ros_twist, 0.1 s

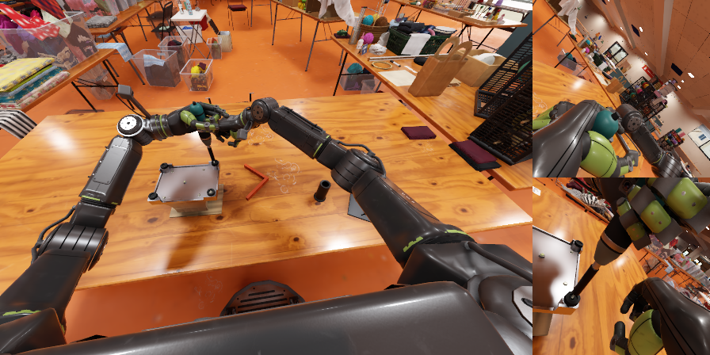R 622 69 167, 13 22 -97, 48 84 25, 5, tips 17 33 107, 18 61 108, 6 44 74, -10 40 66, -21 39 59. L 522 58 333, -51 -86 0, -86 51 -3, 20, tips 15 -23 124, 15 -71 125, 6 -44 75, -10 -37 71, -22 -33 68. Base. Head -8 52. Camera 99 -9 611, 61 -8 -79, -14 -99 0

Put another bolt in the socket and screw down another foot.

right_twist: {linear: {x: -0.004, y: -0.001, z: 0.003}, angular: {x: 0.00, y: 0.00, z: 0.00}}
right_gripper: {position: 0.005}
right_thumb: {thumb_x: 0.000, thumb_y: 0.000, thumb_z: 0.000}
right_index: {index_x: 0.000, index_y: 0.000, index_z: 0.000}
right_middle: {middle_x: 0.000, middle_y: 0.000, middle_z: 0.000}
right_ring: {ring_x: 0.000, ring_y: 0.000, ring_z: 0.000}
right_little: {little_x: 0.000, little_y: 0.000, little_z: 0.000}
left_twist: {linear: {x: 0.001, y: -0.011, z: -0.010}, angular: {x: 0.00, y: 0.00, z: 0.00}}
left_gripper: {position: 0.019}
left_thumb: {thumb_x: 0.001, thumb_y: 0.000, thumb_z: 0.010}
left_index: {index_x: 0.000, index_y: 0.000, index_z: 0.000}
left_middle: {middle_x: 0.000, middle_y: 0.000, middle_z: 0.000}
left_ring: {ring_x: 0.000, ring_y: 0.000, ring_z: 0.000}
left_little: {little_x: 0.000, little_y: 0.000, little_z: 0.000}
cmd_vel: {linear: {x: 0.000, y: 0.000}, angular: {z: 0.00}}
head: {pan: 0.00, tilt: 0.00}
